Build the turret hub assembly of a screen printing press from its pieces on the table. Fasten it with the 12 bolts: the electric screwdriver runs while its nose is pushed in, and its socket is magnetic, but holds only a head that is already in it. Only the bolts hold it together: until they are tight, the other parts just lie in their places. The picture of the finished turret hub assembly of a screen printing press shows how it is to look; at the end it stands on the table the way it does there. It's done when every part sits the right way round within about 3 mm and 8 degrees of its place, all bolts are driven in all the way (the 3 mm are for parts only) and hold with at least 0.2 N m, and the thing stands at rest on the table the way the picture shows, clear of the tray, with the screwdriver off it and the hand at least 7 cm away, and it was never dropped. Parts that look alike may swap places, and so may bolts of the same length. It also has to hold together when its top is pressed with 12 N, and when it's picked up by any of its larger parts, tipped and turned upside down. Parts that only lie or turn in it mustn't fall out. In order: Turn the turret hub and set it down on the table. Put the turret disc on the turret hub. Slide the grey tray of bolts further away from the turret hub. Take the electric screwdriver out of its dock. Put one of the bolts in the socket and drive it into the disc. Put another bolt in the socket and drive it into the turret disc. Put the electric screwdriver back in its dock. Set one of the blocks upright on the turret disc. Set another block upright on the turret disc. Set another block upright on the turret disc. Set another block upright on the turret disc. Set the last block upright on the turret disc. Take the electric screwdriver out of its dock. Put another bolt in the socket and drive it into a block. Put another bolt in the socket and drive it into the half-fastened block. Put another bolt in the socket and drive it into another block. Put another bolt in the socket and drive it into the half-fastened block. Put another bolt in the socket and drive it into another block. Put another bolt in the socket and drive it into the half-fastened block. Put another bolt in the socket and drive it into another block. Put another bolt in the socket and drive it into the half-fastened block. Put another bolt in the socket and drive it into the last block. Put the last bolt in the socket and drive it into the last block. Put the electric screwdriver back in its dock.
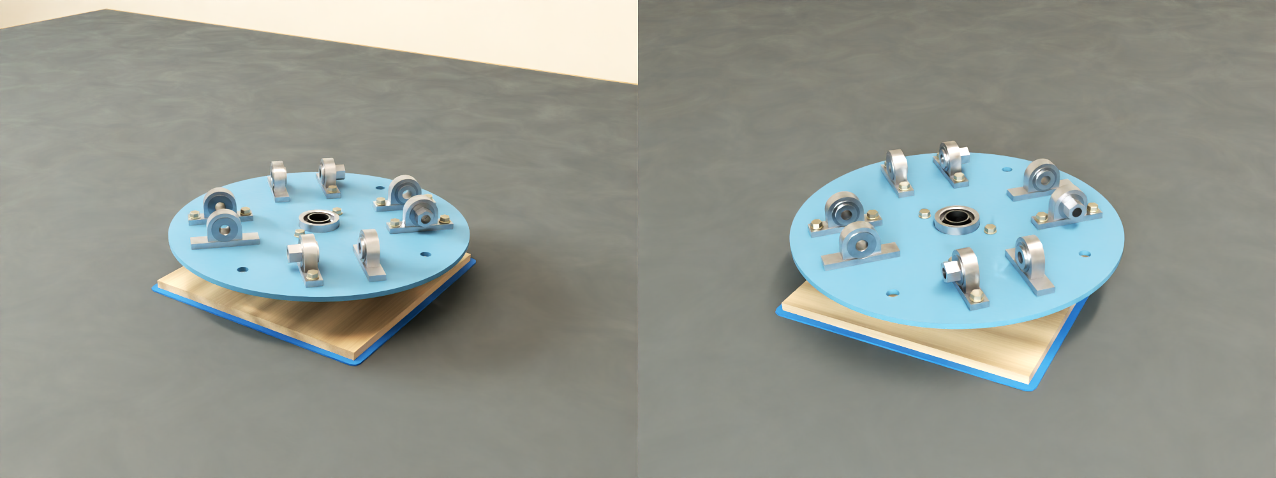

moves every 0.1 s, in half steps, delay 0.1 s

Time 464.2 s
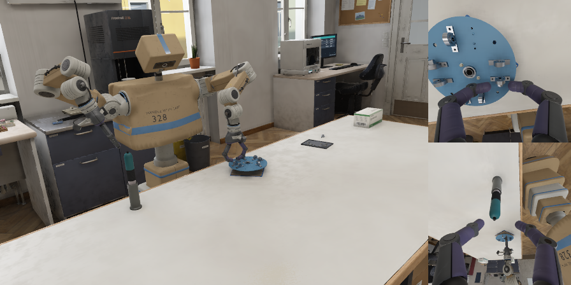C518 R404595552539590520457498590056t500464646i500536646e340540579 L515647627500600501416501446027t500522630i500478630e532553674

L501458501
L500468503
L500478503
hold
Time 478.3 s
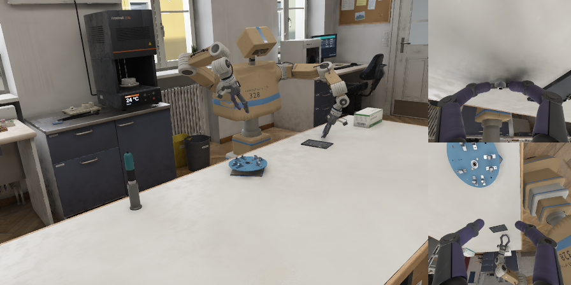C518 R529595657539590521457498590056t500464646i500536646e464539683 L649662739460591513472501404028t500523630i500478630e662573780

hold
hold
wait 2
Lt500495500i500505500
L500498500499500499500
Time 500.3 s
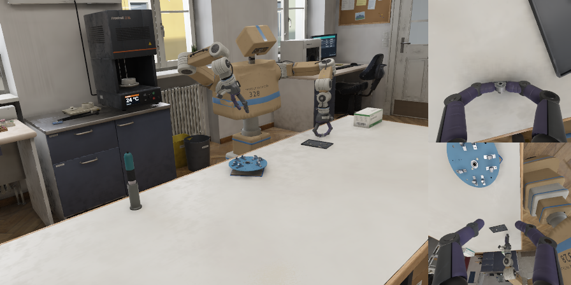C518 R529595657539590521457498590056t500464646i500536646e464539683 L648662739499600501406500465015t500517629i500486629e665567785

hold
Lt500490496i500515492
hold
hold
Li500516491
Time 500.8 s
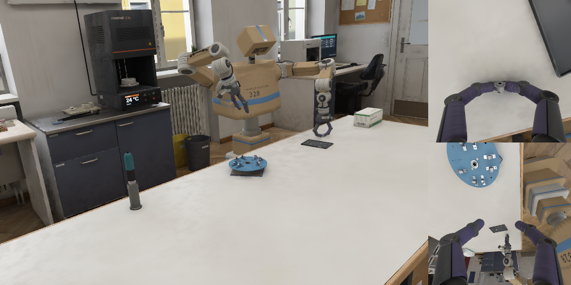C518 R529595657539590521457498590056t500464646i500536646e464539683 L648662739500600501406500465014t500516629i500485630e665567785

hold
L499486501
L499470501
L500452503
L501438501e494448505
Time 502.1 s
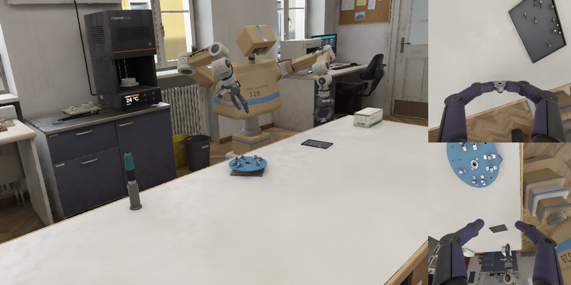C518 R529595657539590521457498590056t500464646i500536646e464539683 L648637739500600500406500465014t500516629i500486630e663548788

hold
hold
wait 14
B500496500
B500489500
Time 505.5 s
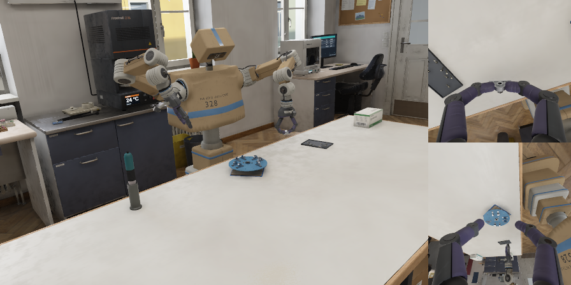C518 R462595602539590520457498590056t500464646i500536646e401539631 L582637683500600501406500466014t500516629i500486630e600548735

B500427499
B500431499
B500431500
B500434500
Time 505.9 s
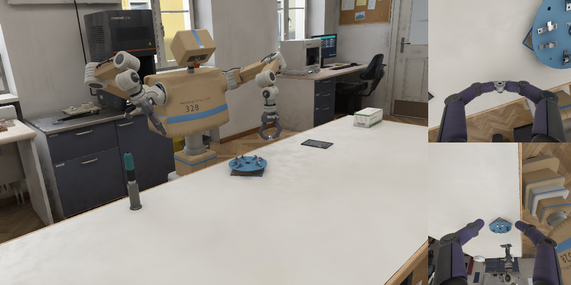C518 R439595582539590520457498590056t500464646i500536646e377539611 L559637663500600500406500466014t500516629i500486630e576548715

B500438499
B499441499
B499445500
B500451500
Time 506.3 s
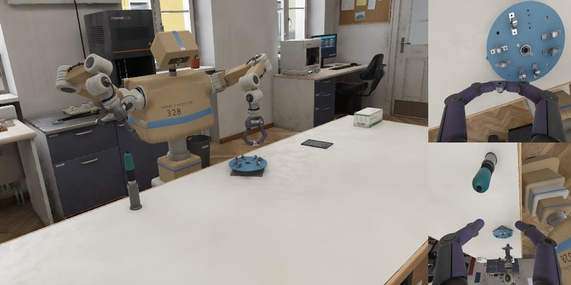C518 R418595565539590520458498591056t500464646i500536646e355539593 L538637646500600501406500466014t500516629i500486630e555548698

B500457499
B500462499
B500467500
B500474500
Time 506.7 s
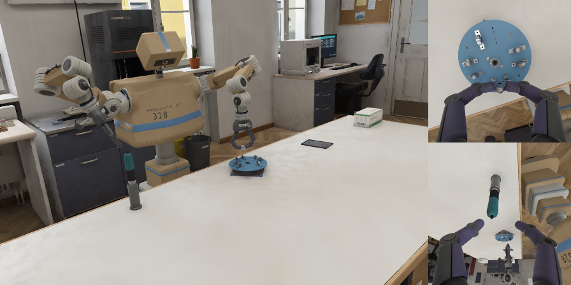C518 R404595553539590520458498591056t500464646i500536646e340538581 L524637634500600500406500466014t500516629i500486630e540548685

B500480500
B500487500
B500493500
hold
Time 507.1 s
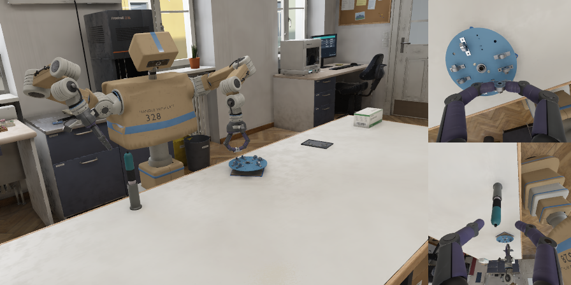C518 R398595548539590520458498591056t500464646i500536646e333538575 L518637629500600501406500466014t500516629i500486630e533548679

hold
hold
hold
hold
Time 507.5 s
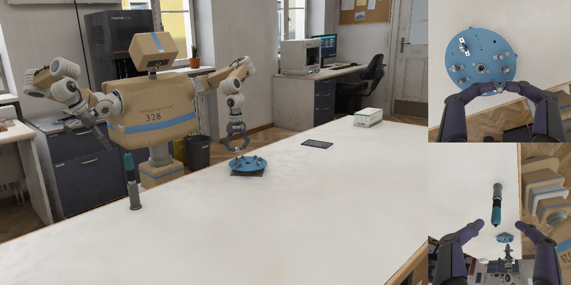C518 R398595548539590520458498591056t500464646i500536646e333539575 L518637629500600500406500466014t500516629i500486630e533548679

hold
hold
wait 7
Lt500491496
hold
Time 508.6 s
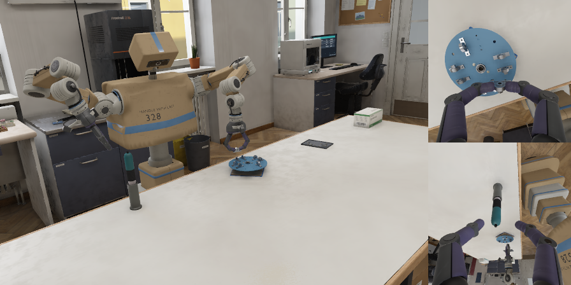C518 R398595548539590520458498591056t500464646i500536646e333539575 L518637629500600500406500466014t500516629i500486630e533548679

hold
hold
Li500516490
Lt500491495
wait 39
L501498501500496500500
L506500497500480500500
L513502493500462500500
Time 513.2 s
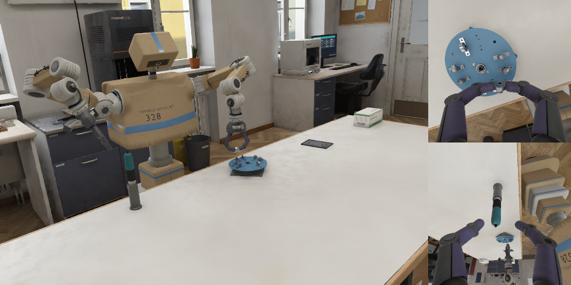C518 R398595548539590520458498591056t500464646i500536646e333539575 L518637629500600501406500465014t500516629i500486630e533548679

L517504489500442500500e495508488
L520506484499428499500e491504484
L523504484499422499500
L523504487500422500500
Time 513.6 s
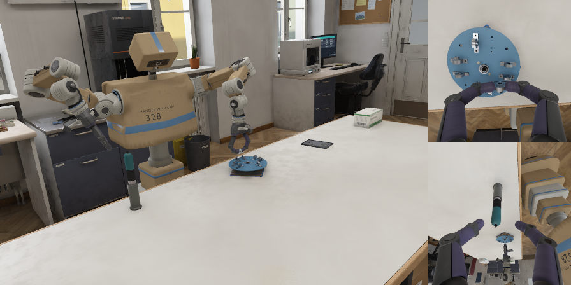C518 R398595548539590520458498591056t500464646i500536646e333538575 L522639626499600501428500431014t500516629i500486630e532549677

L525506485500422500500e489510483
L525506483499420499500
L523504481499420499500
L523506484499422499500e489516480
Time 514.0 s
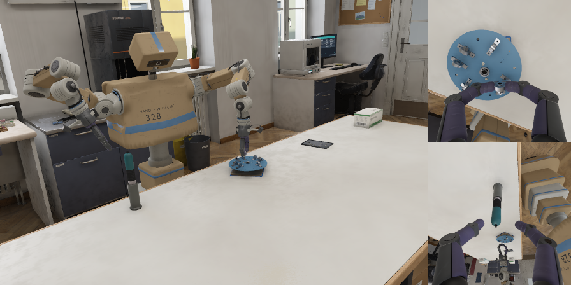C518 R398595548539590520458498591056t500464646i500536646e333539575 L527640622499600501478500402014t500516629i500486630e531552674

L522504485499426499500
L520504487499432499500e484510480
L517510489500442500500
L513516491499454499500
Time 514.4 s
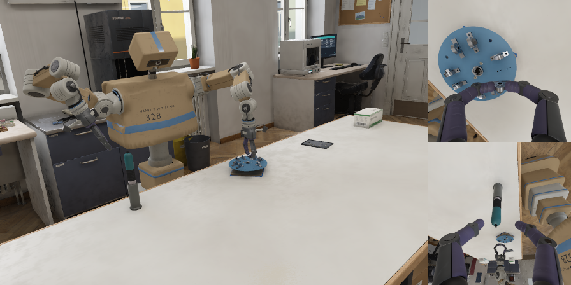C518 R398595548539590520458498591056t500464646i500536646e333539575 L533642619499600500534500406014t500516629i500486630e529555671

L509528498499474499500
L504534502499490499500
L500526503
L498518504
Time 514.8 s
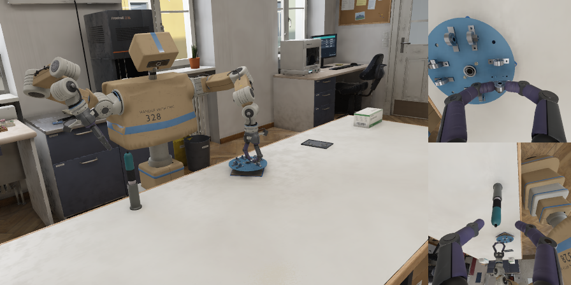C518 R398595548539590520458498591056t500464646i500536646e333539575 L535648617500600500554500416014t500516629i500486630e528560668

hold
L501500504
hold
hold
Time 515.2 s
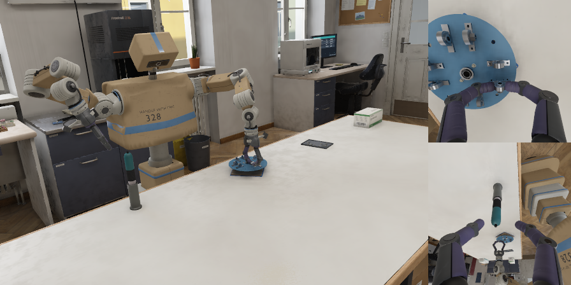C518 R398595548539590520458498591056t500464646i500536646e333539575 L535650617500600500554500416014t500516629i500486630e529561668

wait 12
L500498503501500501500
hold
hold
L498498504
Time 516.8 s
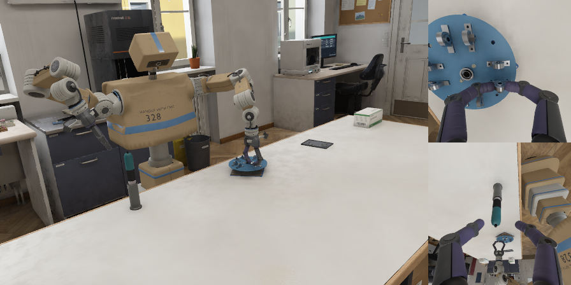C518 R398595548539590520458498591056t500464646i500536646e333539575 L535650617499600500554501416014t500516629i500486630e528561668

L498500504
L500504506499500499500
L500504506
L500504506
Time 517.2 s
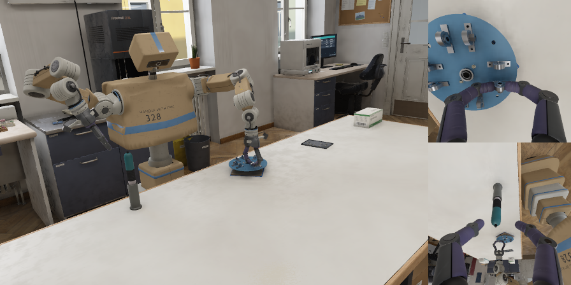C518 R398595548539590520458498591056t500464646i500536646e333539575 L535651617500600500554500416014t500516629i500486630e528562668

hold
L500498503
hold
hold
hold
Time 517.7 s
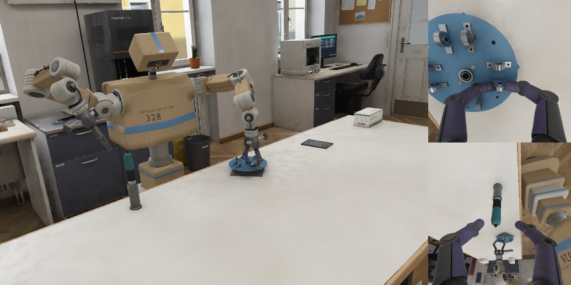C518 R398595548539590520458498591056t500464646i500536646e333539575 L535652617500600500554500416014t500516629i500486630e529562668

hold
L500498503501500499500
L500500503
hold
L500500503
L500500503
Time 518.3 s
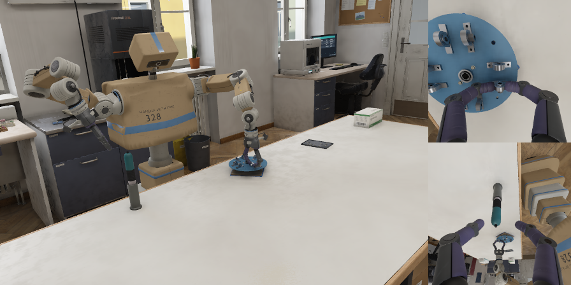C518 R398595548539590520458498591056t500464646i500536646e333539575 L535652617501600501554500416014t500516629i500486630e528562668

hold
hold
L500500506
hold
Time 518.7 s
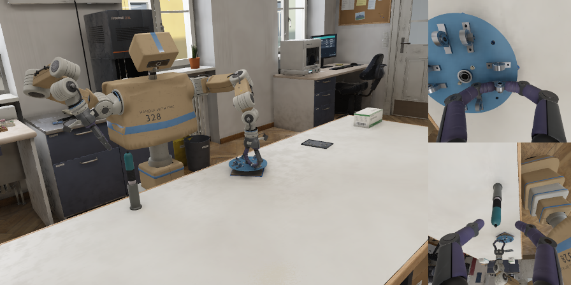C518 R398595548539590520458498591056t500464646i500536646e333539575 L535653617501600501554500416014t500516629i500486630e528563667

L498498504
L499500501
hold
hold
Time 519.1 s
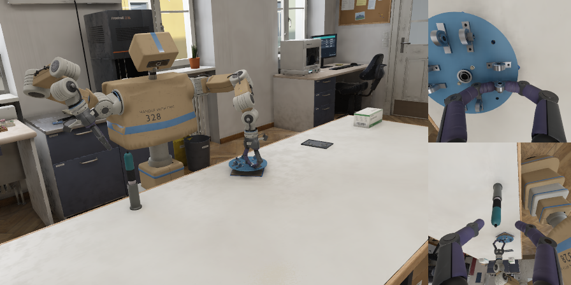C518 R398595548539590520458498591056t500464646i500536646e333539575 L535653617501600501554500416014t500516629i500485630e528563667

hold
L501498504
hold
hold
hold
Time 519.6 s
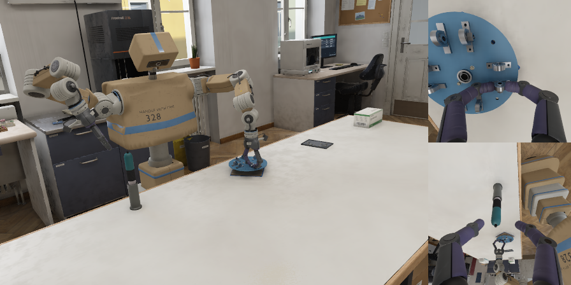C518 R398595548539590520458498591056t500464646i500536646e333539575 L535653617501600501554500416014t500516629i500485630e528563667

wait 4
Lt500496498i500509496
L500496503t500500499i500501500
Lt500502500i500498500
L500496503t500504500i500496500
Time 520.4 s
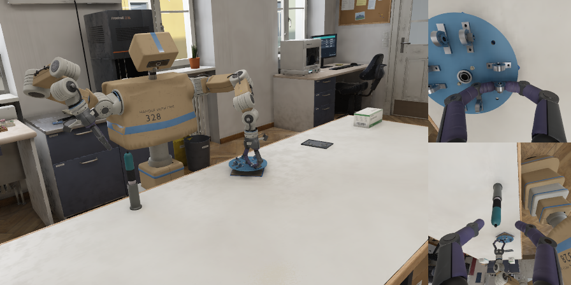C518 R398595548539590520458498591056t500464646i500536646e333539575 L535653617501600501554500416016t500517629i500485631e528563667

Lt500506501i500494500
Lt500504500i500494499
Lt500502500i500497500
hold
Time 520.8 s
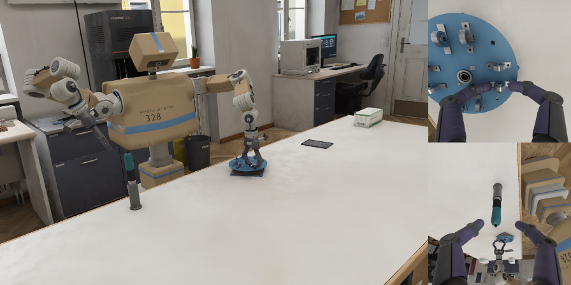C518 R398595548539590520458498591056t500464646i500536646e333539575 L535653617501600501554500416027t500522630i500479630e528563667

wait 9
L500490503
L500476503
L500462503
L500454506
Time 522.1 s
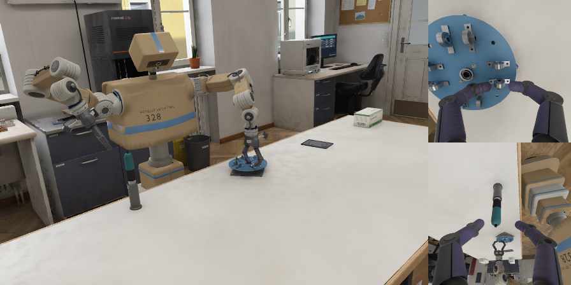C518 R398595548539590520458498591056t500464646i500536646e333539575 L535650617501600501554500416027t500523630i500479631e528561668

L500452506
L498456504
L500462503e489472497
L499472501
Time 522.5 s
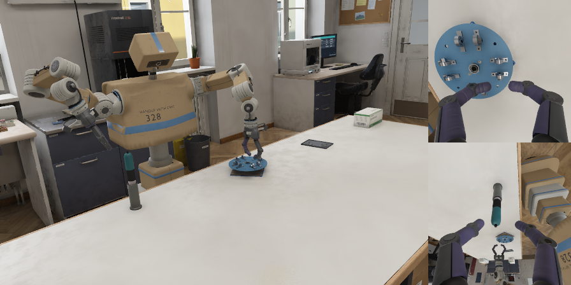C518 R398595548539590520458498591056t500464646i500536646e333539575 L535640617501600500554500416027t500523630i500479631e528556669

L499482501
L498492504
hold
hold
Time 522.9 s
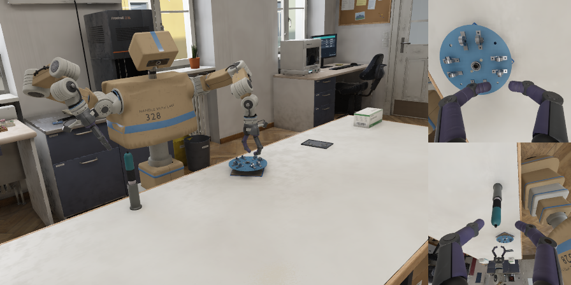C518 R398595548539590520458498591056t500464646i500536646e333538575 L535637617501600501554500416027t500522630i500479631e526552669

hold
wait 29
B500498500
B501487500
B502473499
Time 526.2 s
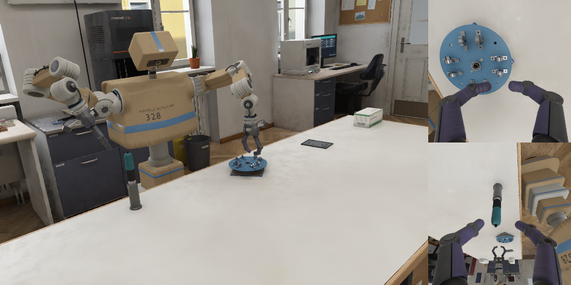C518 R397594548539590520458498591056t500464646i500536646e332538574 L535637617500600501554500416027t500522630i500479631e526552669

B502463499
B502462499
B502472499
B501487499
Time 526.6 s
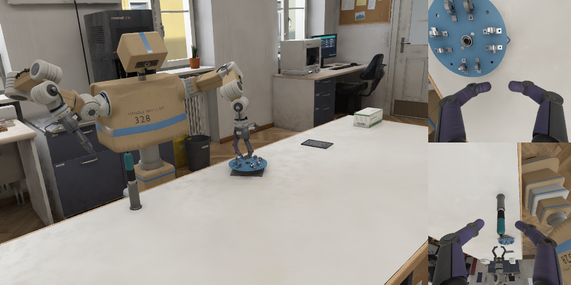C518 R385595537539590520458498591056t500464646i500536646e322538565 L523637606501600501554500416027t500523630i500479631e516552659

hold
hold
hold
hold
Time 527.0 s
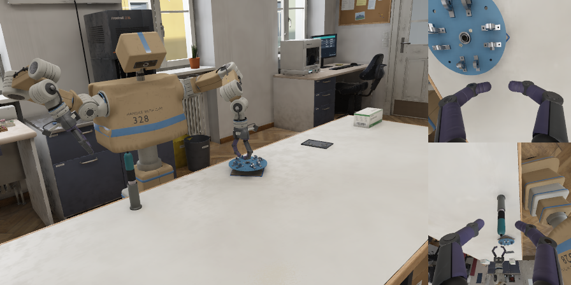C518 R385594537539590520458498591056t500464646i500536646e320538563 L523637605500600501554500416027t500522630i500479631e514552657

hold
L501498504
hold
hold
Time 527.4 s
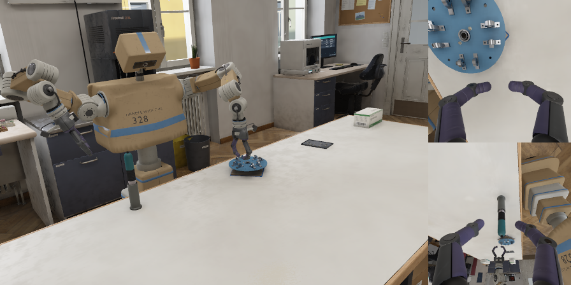C518 R384595536539590520458498591056t500464646i500536646e319538563 L522637605501600501554500416027t500522630i500479631e514552657

hold
hold
hold
Rt500499500i500501501
R505508509t500496500i500504501
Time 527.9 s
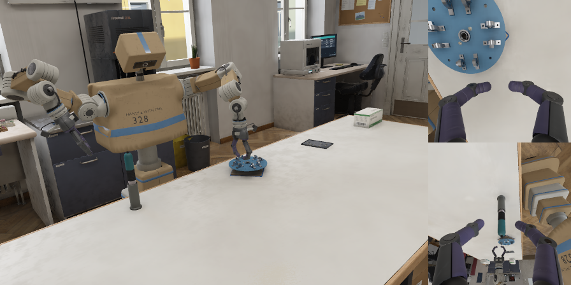C518 R384595536539590520458498591056t500464646i500536646e320538563 L522637605501600501554500416027t500522630i500479631e514552657

R511526517
R519546526499500501500e491538484
R529562531497500503500
R531570531497502503500e498548480
